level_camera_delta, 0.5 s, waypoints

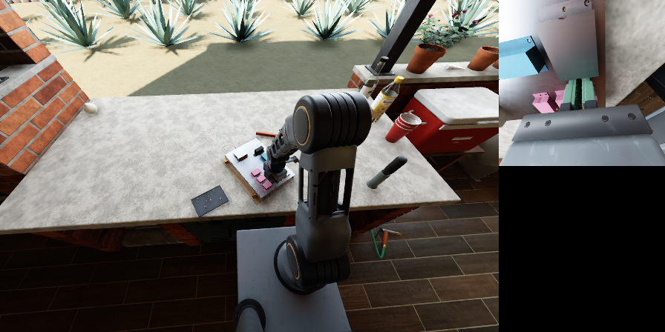R 112 664 406, 3 100 2, 59 -1 -81, 6. Base. Head -4 54. Camera 716, 0 81 59, 100 0 0

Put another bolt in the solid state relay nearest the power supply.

R501495500500500500515 B500500500 E499500
